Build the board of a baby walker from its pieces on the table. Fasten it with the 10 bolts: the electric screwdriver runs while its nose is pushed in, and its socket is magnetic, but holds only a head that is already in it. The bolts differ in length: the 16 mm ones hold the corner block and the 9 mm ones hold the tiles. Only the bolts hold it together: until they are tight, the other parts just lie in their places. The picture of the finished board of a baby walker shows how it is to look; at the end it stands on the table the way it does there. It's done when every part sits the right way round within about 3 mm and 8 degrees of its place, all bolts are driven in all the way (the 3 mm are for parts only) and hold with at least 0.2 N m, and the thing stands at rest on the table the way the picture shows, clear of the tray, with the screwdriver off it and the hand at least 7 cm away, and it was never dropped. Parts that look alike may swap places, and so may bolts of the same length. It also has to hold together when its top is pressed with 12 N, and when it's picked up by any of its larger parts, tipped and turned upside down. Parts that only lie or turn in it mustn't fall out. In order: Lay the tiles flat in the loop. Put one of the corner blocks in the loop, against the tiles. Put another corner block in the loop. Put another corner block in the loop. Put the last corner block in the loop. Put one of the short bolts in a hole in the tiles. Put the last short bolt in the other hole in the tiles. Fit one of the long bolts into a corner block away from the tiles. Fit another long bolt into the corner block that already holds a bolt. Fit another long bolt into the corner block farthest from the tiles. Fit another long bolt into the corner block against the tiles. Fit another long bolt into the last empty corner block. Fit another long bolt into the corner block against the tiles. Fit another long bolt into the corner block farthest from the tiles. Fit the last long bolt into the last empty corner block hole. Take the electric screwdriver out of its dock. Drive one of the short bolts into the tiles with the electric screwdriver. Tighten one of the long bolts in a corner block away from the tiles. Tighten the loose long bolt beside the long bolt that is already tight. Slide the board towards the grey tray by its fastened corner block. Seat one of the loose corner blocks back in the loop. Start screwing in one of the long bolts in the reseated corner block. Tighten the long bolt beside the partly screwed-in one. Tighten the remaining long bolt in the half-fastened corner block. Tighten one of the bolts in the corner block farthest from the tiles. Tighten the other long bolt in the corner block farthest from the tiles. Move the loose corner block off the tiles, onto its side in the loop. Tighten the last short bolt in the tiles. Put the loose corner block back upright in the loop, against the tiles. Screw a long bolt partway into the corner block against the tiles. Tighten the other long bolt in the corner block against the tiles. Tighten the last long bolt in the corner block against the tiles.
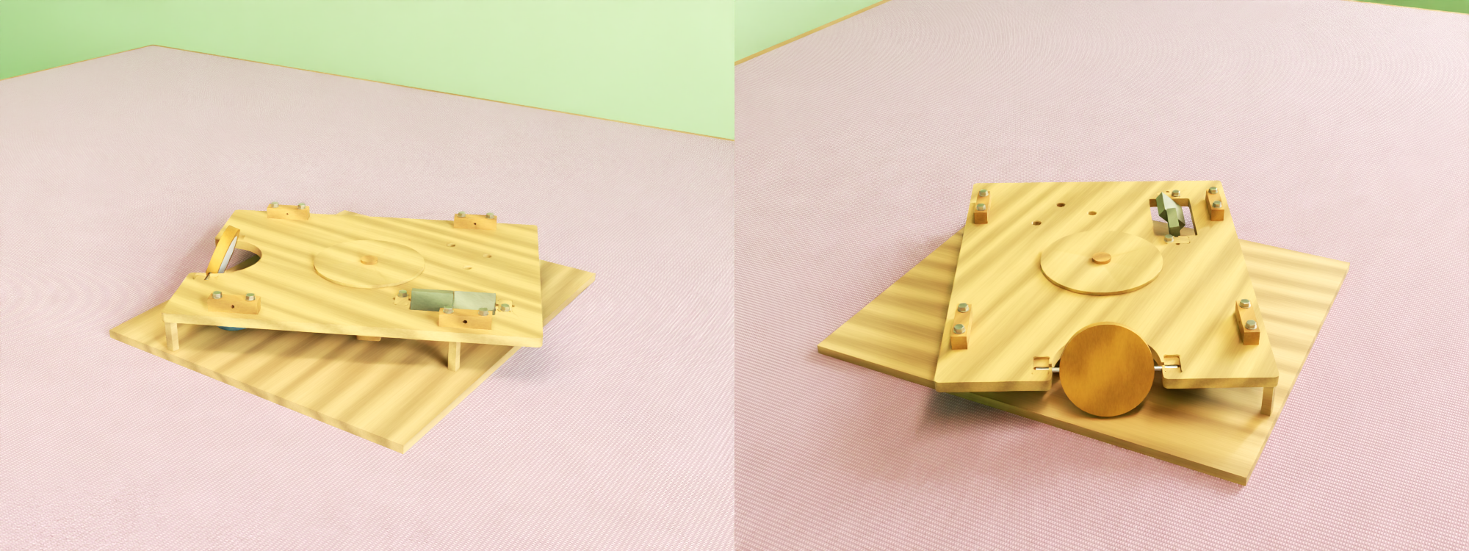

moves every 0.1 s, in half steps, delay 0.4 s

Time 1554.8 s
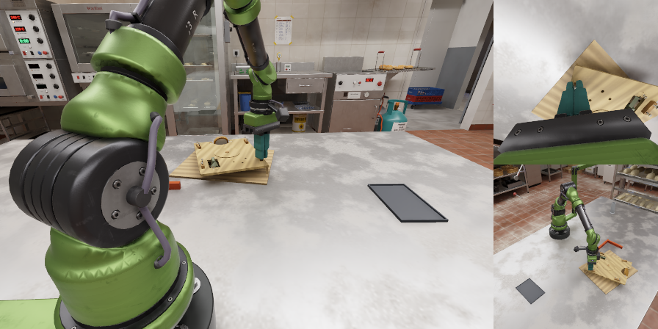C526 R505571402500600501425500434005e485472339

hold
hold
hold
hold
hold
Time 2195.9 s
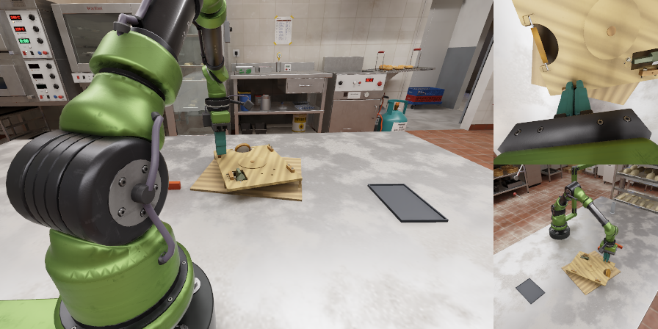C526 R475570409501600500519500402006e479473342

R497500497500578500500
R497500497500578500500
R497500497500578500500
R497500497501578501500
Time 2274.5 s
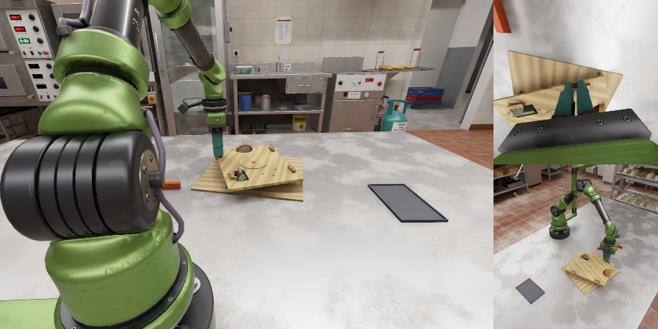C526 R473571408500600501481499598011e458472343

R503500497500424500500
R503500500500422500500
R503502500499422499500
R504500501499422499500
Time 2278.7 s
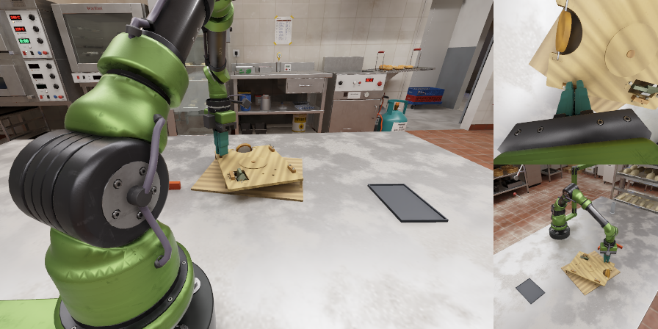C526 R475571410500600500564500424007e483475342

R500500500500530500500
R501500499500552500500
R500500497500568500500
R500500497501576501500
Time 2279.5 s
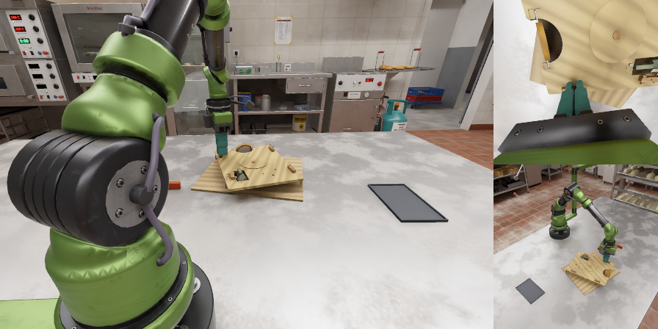C526 R475571409500600500527500404006e481474342

R497498497500578500500
R497500497500578500500
R497500497501578501500
R496500499501578501500
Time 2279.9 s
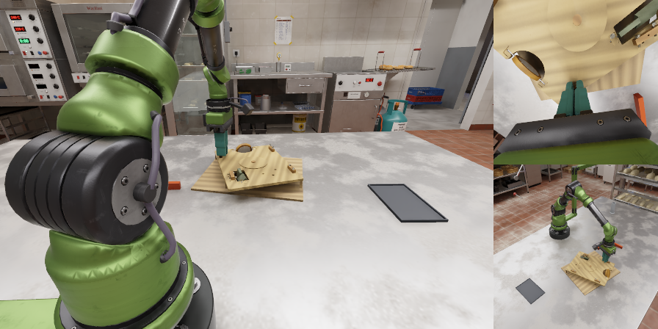C526 R476571408500600500477500403006e478473342

R497498500500578500500
R497498500500576500500
R497500500501576501500
R496498499501578501500
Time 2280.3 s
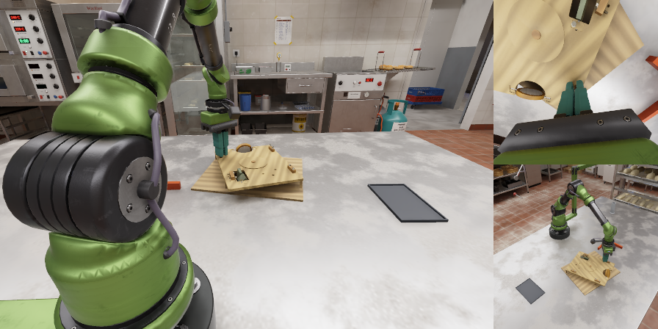C526 R475571407500600500423500436006e473471342

R494498500500578500500
R494498500500578500500
R496498502500578500500
R496498502500578500500
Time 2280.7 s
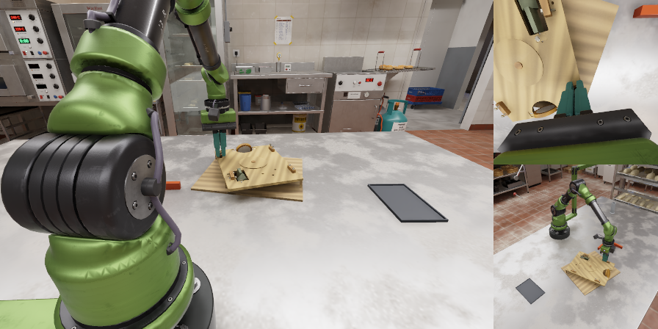C526 R474571407500600500401500487006e469471342

R497498503500578500500
R497498503500576500500
R499498504500576500500
R499498504501578499500
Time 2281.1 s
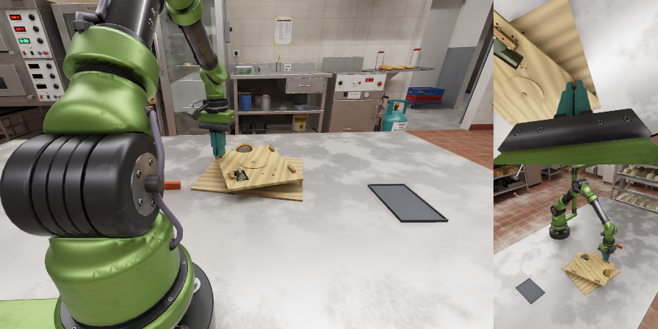C526 R473571407500600500410500544006e465471342

R500498503501578499500
R500500503500578500500
R500500503500576500500
R500500503501562499500
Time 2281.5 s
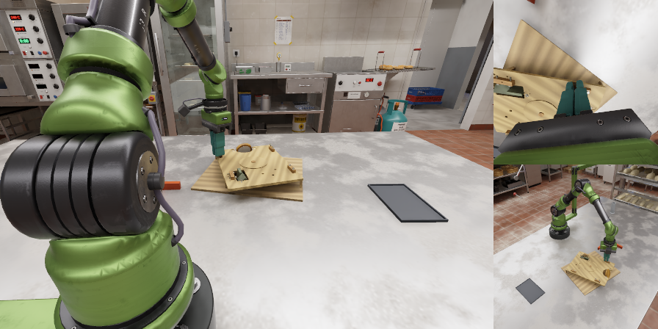C526 R473571408500600500448500585006e460472343

R501500501501546499515
R501500501500526500505
hold
hold
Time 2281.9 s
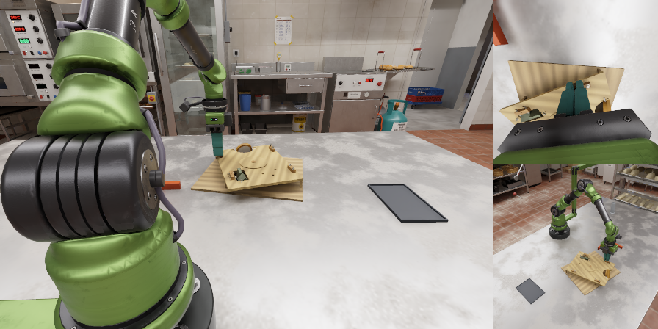C526 R473571409500600500501500600006e456473344

R499500499500498500500
R499498501500486500497
R499500499500468500500
R500500497500448500500
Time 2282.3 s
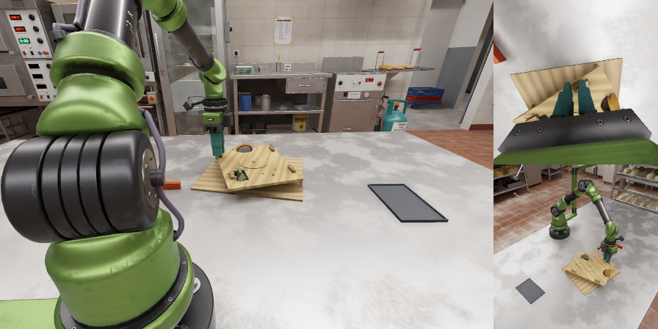C526 R473571409500600500518500598020e454474344

R501500496500432500500
R501500496500424500497
R501500496500422500500
R503498497500422500500
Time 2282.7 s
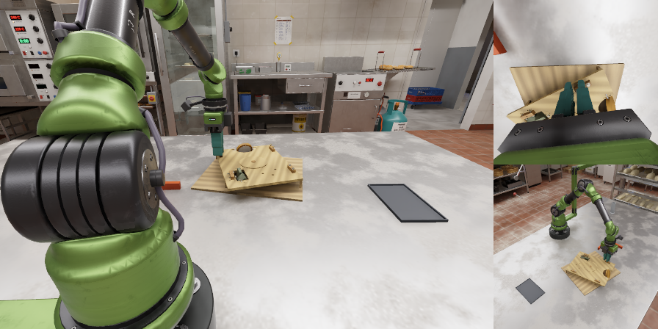C526 R473571409500600500502500600011e455473344

R503498497500422500500
R503500497500422500500
R503500497499422499500
R503500497499424499500
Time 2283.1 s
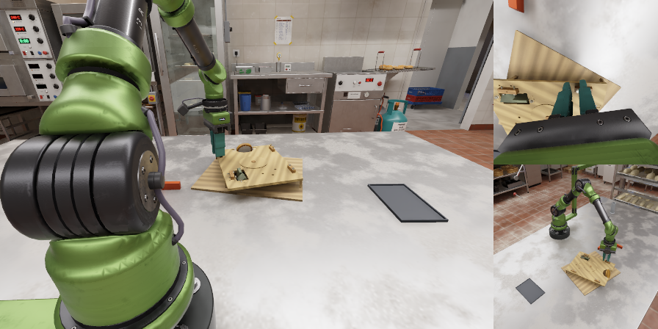C526 R473571408500600500449500586017e459472343

R504500498500424500500
R503500500500422500500
R503500500500422500500
R504500501500422500500
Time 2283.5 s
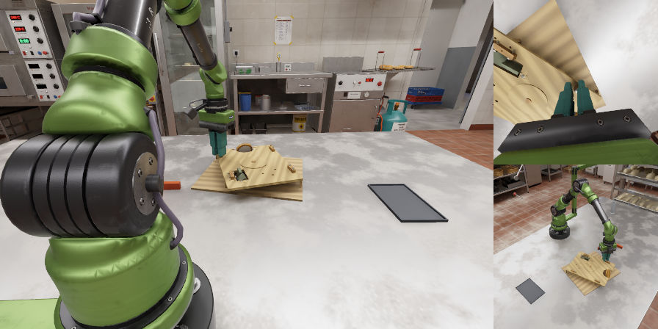C526 R473571407500600500414500550012e464471342

R506500500500424500500
R504500501500424500500
R503500500499422499500
R503500500499422499500
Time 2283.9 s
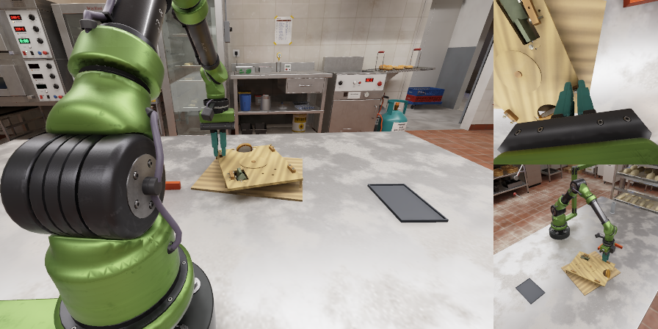C526 R474570407500600500401500488012e468471342

R504502501500422500500
R503502503500422500500
R500500503500422500500
R499500504500424500500
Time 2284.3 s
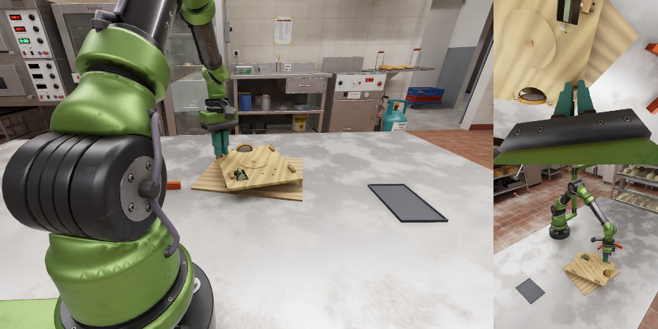C526 R475570407501600500423500436012e472471342

R499500504500424500500
R499500504500422500500
R499500504497422500500
R497500503499422499500
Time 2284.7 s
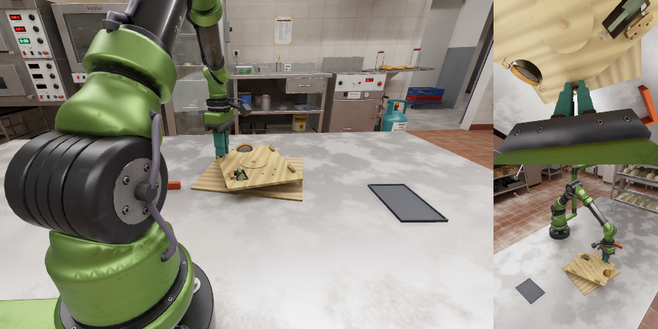C526 R476571408500600500470501405013e476472342

R497500503500424500500
R500500503500438500500
R500500503500454500500
R501500501500474500500
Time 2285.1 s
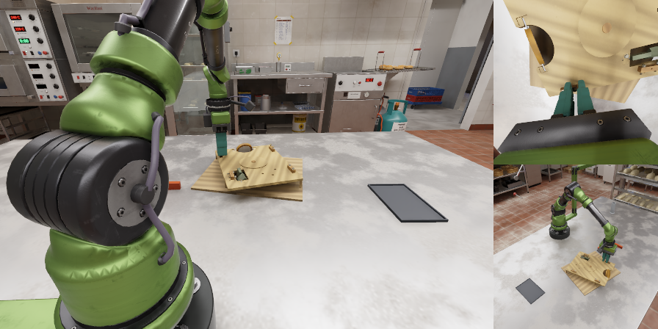C526 R475571409500600500519500402012e480473342

hold
hold
hold
hold
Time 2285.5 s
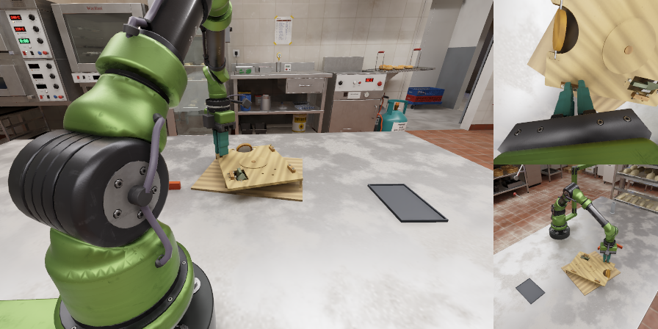C526 R475571409500600500563500422012e483474342

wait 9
R500500503
R502500504500500500497
R501500501500500500508
hold
hold
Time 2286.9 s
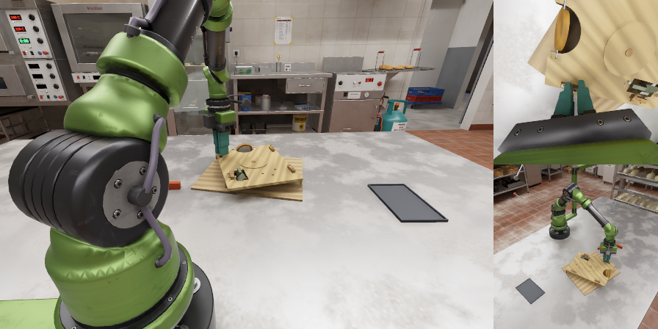C526 R475571409500600500564500423012e483475342

R500500500500500500497
R500500500500498500497
hold
R500500500500500500500
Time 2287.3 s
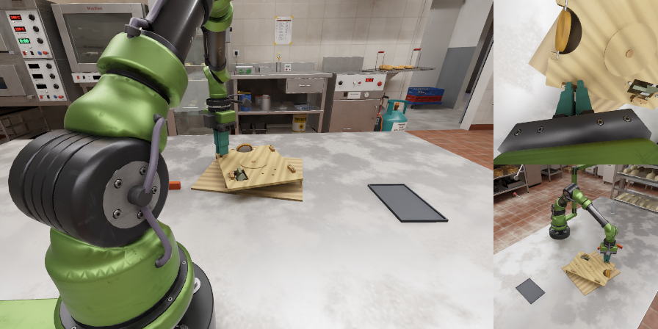C526 R475571410500600500564500423009e483475342

hold
hold
R501502499500508500500
R501500499500524500500
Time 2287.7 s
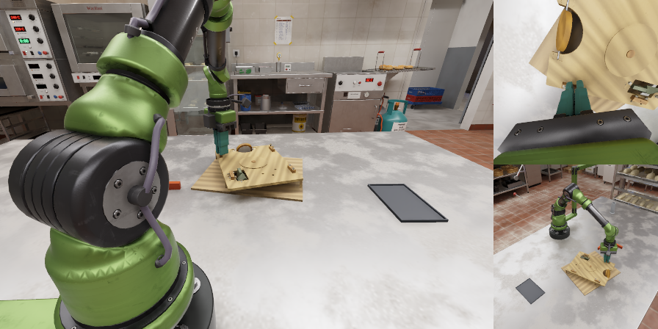C526 R475571410500600500565500424007e483475342

R501500499500544500500
R503502497500562500500
R503502497500574500500
R501502496500578500500
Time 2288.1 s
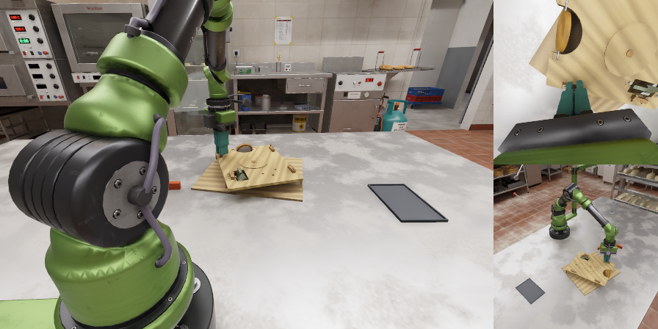C526 R475571410500600500563500422007e483475342

R501500496500578500500
R501500496500576500500
R500500497500578500500
R500500497499578499500
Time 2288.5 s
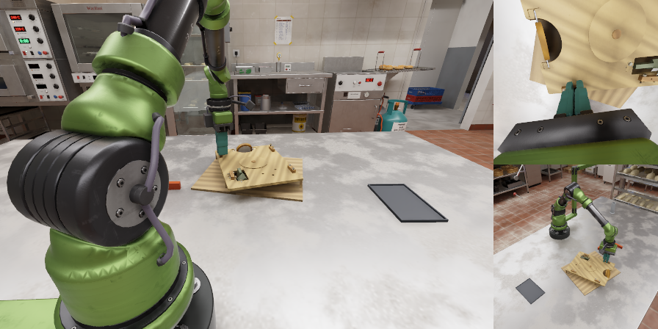C526 R476571409500600500526500403007e481474342

R498500496499578499500e489498501
R498500496500578500500
R498500496500578500500
R497500497500576500500
